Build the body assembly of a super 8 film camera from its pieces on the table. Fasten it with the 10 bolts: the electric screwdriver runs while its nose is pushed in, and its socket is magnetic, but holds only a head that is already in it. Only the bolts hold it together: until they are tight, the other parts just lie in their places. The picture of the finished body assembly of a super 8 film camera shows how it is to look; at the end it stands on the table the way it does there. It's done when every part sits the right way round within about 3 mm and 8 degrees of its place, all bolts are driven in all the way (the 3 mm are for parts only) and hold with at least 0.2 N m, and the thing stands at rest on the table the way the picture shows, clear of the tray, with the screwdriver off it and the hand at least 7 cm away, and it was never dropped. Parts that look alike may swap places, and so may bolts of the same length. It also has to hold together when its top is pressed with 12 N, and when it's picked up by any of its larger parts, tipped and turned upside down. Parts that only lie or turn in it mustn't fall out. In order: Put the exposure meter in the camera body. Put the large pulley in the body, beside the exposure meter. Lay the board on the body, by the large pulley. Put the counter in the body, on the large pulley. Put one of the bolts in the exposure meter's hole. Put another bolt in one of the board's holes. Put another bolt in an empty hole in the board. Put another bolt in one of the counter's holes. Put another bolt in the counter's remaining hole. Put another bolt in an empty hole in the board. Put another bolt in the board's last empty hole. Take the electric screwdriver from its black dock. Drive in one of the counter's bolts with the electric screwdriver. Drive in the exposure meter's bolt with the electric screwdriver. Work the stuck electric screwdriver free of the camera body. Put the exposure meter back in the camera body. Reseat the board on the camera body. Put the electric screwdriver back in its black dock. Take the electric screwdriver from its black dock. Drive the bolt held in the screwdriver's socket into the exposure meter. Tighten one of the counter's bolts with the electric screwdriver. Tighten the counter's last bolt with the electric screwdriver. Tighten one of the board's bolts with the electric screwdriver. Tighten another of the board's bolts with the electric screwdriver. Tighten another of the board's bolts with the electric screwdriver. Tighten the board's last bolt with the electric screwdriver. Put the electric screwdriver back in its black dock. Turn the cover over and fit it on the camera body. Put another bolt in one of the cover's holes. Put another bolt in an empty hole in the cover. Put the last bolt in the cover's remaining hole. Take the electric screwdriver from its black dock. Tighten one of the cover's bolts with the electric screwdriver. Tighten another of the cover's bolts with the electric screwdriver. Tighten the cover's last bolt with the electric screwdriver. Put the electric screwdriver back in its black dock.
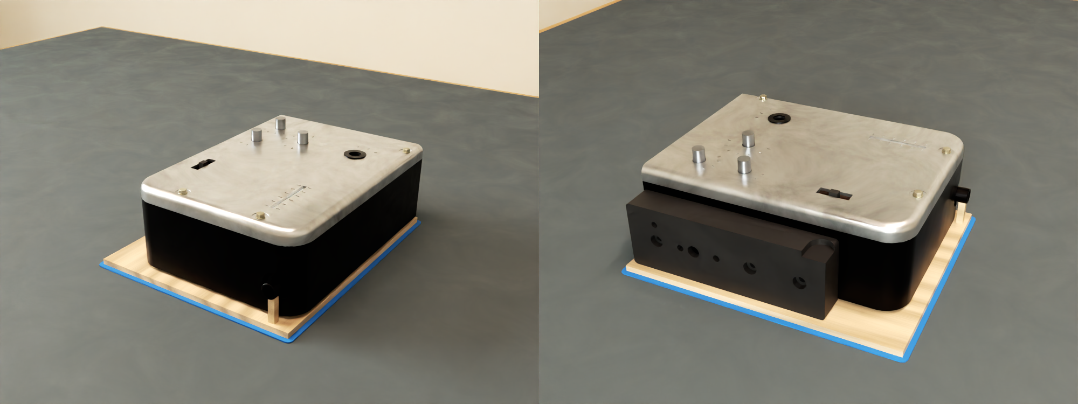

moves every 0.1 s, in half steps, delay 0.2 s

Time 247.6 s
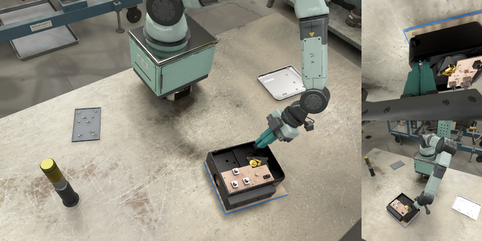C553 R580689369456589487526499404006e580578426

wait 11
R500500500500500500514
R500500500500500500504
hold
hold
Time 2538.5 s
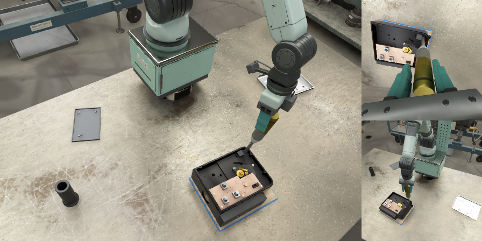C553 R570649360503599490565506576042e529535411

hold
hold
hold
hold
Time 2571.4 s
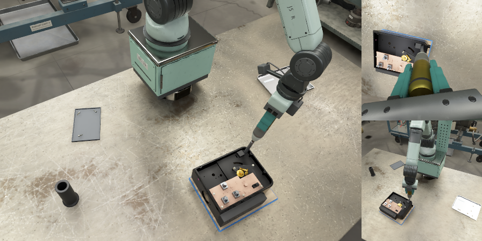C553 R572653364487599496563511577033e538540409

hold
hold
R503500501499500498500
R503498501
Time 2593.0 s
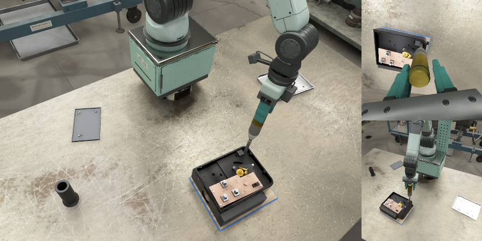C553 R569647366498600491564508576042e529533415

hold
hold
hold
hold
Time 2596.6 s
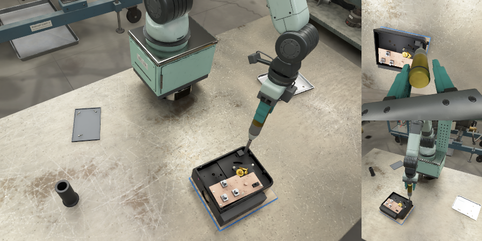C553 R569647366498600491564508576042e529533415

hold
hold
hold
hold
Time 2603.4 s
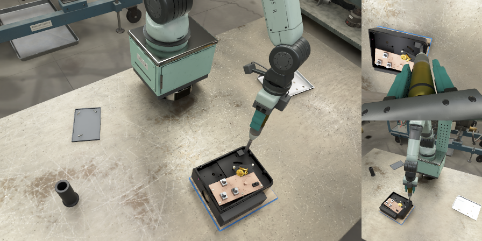C553 R569655366498599490564509577042e533536412

hold
hold
hold
hold
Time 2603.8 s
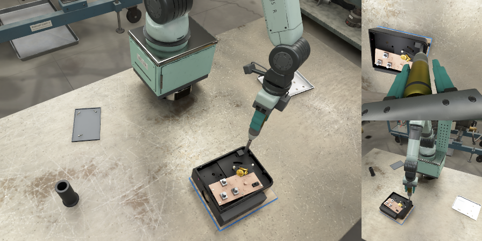C553 R569655366498599490564509576042e533536412

hold
hold
hold
hold
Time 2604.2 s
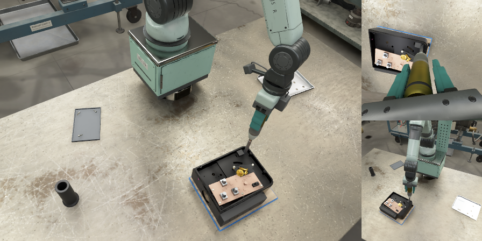C553 R569655366498599490564509576042e533536412

hold
hold
hold
hold
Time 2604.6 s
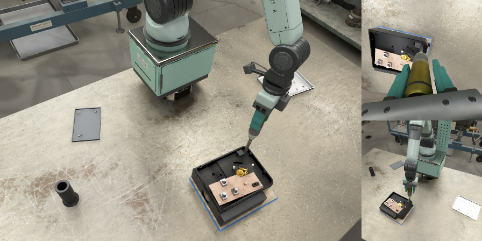C553 R569655366498599490564509576042e533536412

hold
hold
hold
hold
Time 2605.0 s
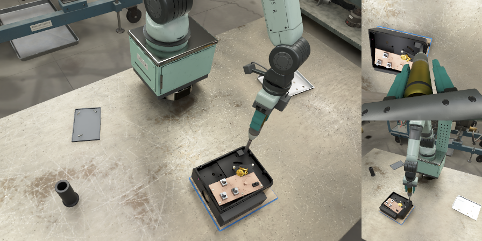C553 R569655366498599490564509576042e533536412

hold
hold
hold
hold
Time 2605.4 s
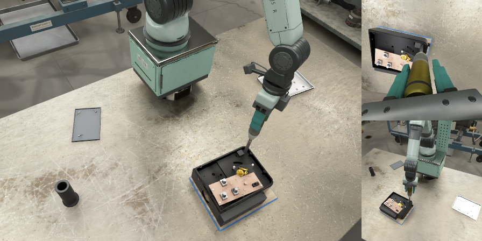C553 R569655366498599490564509576042e533536412

hold
hold
hold
hold
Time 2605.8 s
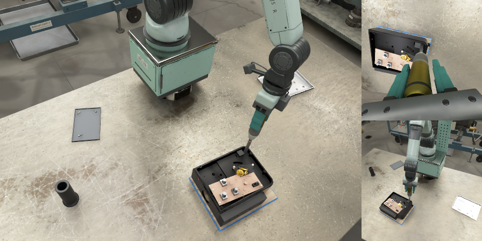C553 R569655366498599490564509576042e533536412

hold
R500500500500500500460
R500502500500500500460
R500502500499502498460
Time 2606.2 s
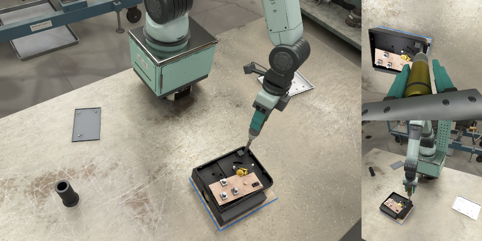C553 R569655366498599490564509576042e533536412

R500502500502502499462
R500500500502500499500
hold
R501500502500500500500
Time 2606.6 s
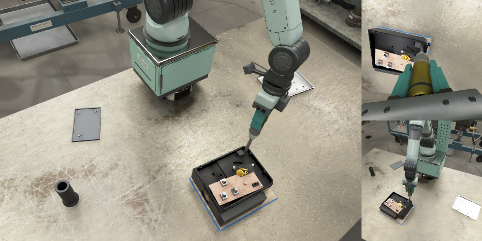C553 R569655365499599490565509576034e533536412

hold
hold
hold
hold
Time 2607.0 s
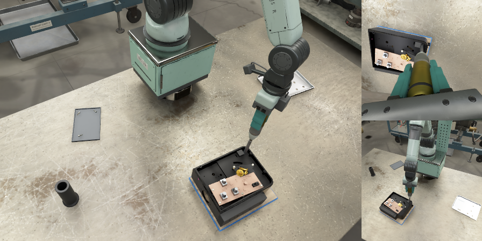C553 R569655365499599489564509576034e533536412

hold
hold
hold
hold
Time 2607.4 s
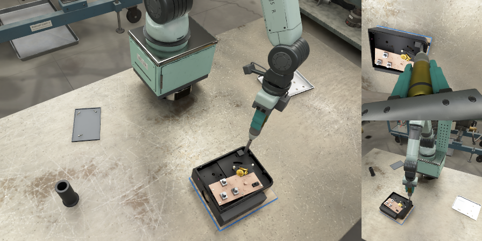C553 R569655365499599489564509576033e533536412

hold
hold
hold
hold
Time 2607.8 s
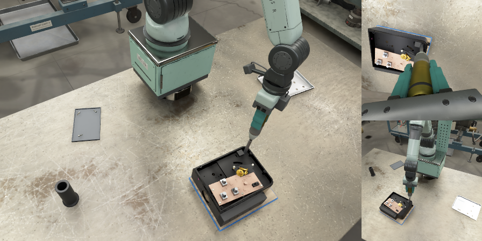C553 R569655365499599489564509576033e533536412

hold
hold
hold
hold
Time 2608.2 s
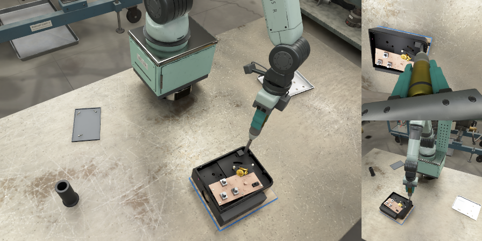C553 R569655366499599489564509576033e533536412

hold
hold
hold
R500502500
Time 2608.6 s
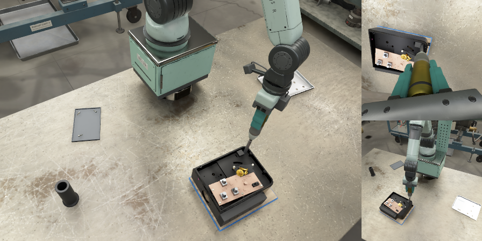C553 R569655366499599489564509576033e533536412

hold
hold
hold
R500502500
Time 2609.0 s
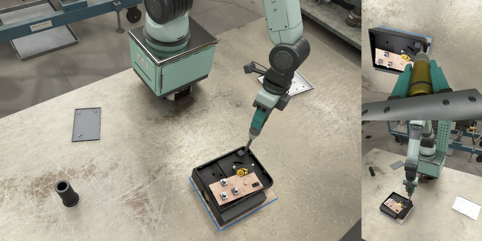C553 R569655366498599489564509576033e533536412

hold
R498502504499500498500
R499500510494500499500
R497502511493500497500
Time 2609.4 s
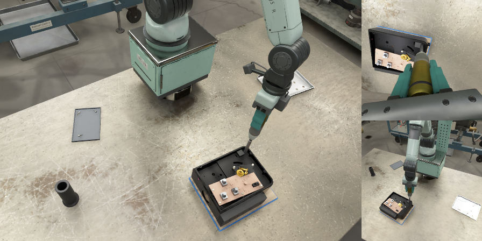C553 R569655365499599490564508576033e532536412

R495500508497500495500
R493500504500498496500
R493500500502500496500
R492498498506500494500
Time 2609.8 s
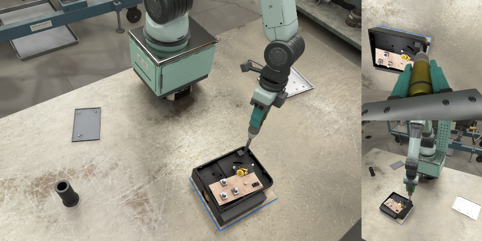C553 R568655367502599486564510576033e531534414

R493500500504500495500
R494500499505500497500
R496498500503500498500
R499500506499500498500
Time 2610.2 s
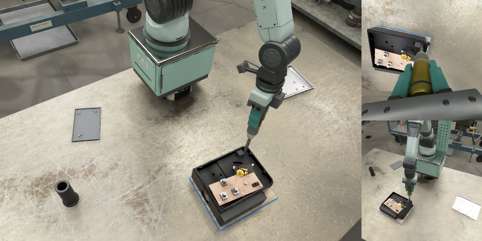C553 R567654366504599488565506576033e529534413

R501500509497498499500
R502502511496500500500
R499500510497500499500
R499500510497500499500
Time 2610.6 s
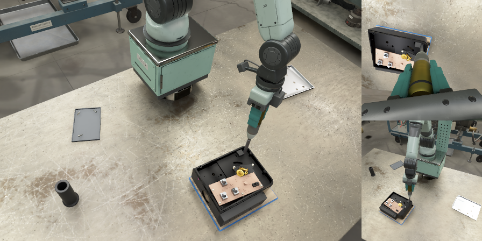C553 R567654367504599486564508576033e529534414

hold
R498500501
R497498499504500500500
R497498495508498497500
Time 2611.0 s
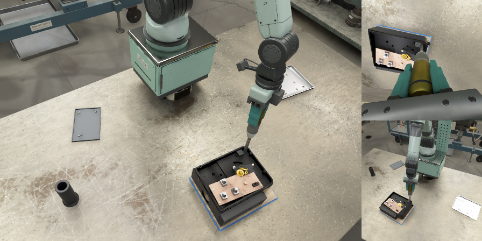C553 R567654368504599485565509576033e530533415

R496500493508500497500
R498500497506500499500
hold
R498500504502500499500
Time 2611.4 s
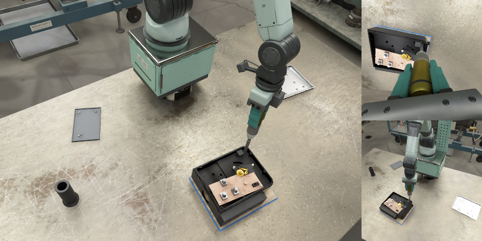C553 R566654366505599487565506576033e528534413

R499498510498500501500
hold
R498500504
hold
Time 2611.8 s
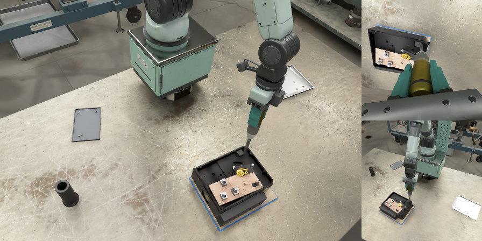C553 R567654367505599486564507576033e529533414

R499500506500500500500
R498502504
R498500504
hold
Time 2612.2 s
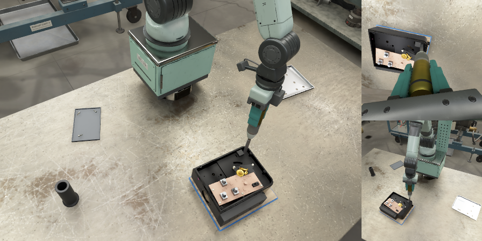C553 R567653367505599486565508576033e529533414

hold
R499500503
hold
hold
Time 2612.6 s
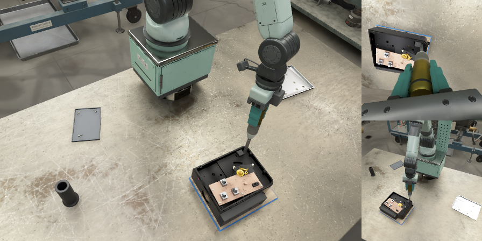C553 R567653367504599486565508576033e528533414

hold
hold
hold
hold
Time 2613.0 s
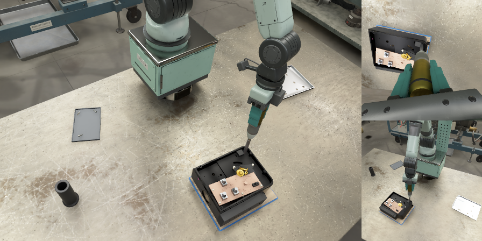C553 R567653367504599486565507576033e528533414

R498506504
R499504506
hold
hold
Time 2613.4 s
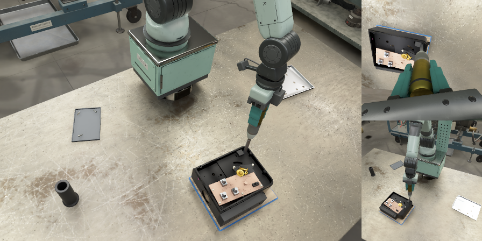C553 R566653367505599487564507576033e528533415

hold
hold
hold
R498502504
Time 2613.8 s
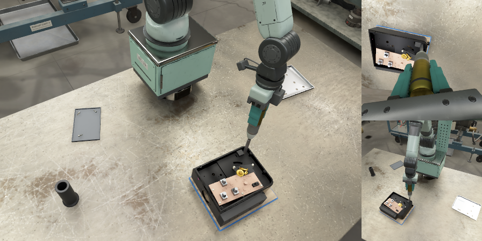C553 R566653367504599487565507576033e528533415

R496502505500500496500
R493500504
R493502504500498496500
R493500500504498495500
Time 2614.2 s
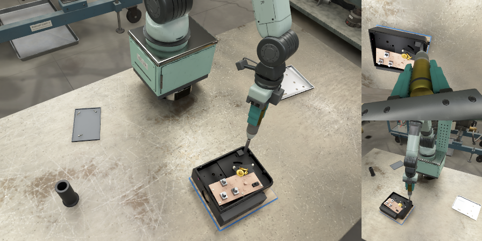C553 R566653367506599486565507576033e528533415

R496500500505500497500
R496498493511500498500
R496502490511500498500
R496500493511498498500
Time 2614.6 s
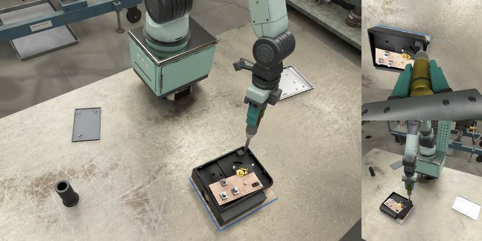C553 R565652367508599487565504576033e526532414

R495498496
hold
R496500505502500499500
R496500509499500498500
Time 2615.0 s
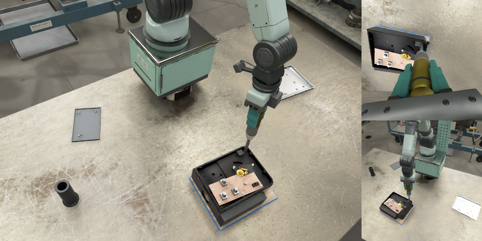C553 R565652365509599491564501577033e524533412

R496502512496500498500
R496500509498500497500
hold
R497500502
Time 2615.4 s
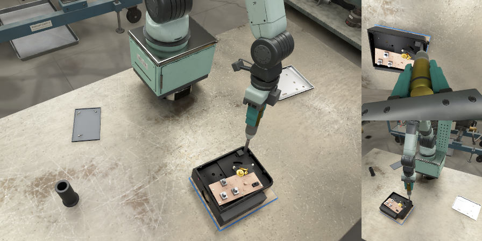C553 R564652367510599487564503576033e524532414

R499500498506500501500
R500498496
R501498494507500500500
hold
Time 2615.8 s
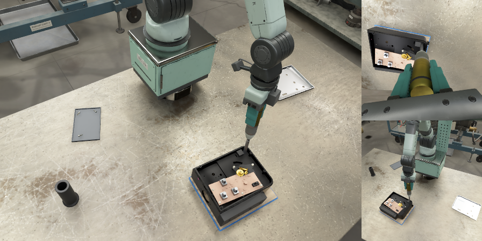C553 R564652366509599489564502577033e524532413

R501500497
R499500503
R499498506499500498500
R497500507
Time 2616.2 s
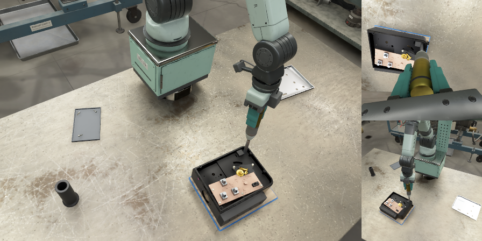C553 R565652365509599491564501577033e524533412

R497500507499500498500
R498498501
hold
hold
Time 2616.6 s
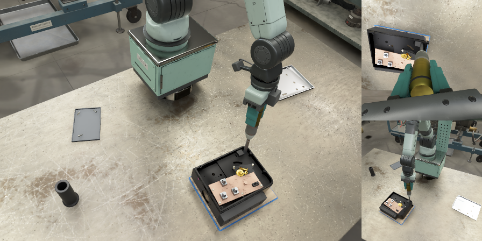C553 R564652366510599489565502576033e523532413

R499500503
hold
hold
hold
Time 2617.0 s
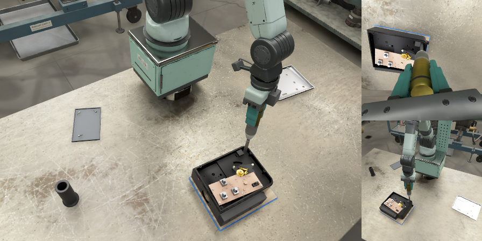C553 R564652366510599490565501576033e523532413

R498500501
hold
R499500503
hold
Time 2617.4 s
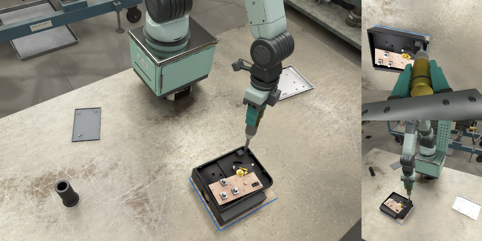C553 R564652366510599490565501576033e523532413

hold
hold
hold
hold
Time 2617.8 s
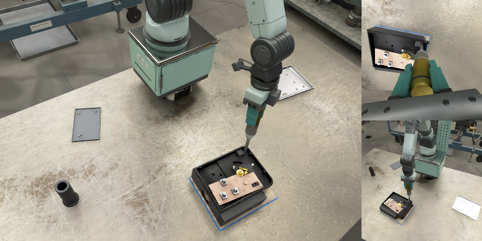C553 R564651366510599489565502576033e523532413

hold
hold
hold
R499500503
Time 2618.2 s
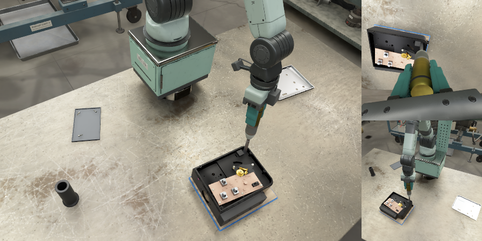C553 R564651366511599489564501576033e523532413

R499504503
R498500501
R494502499503500498500
R489500497506498494500
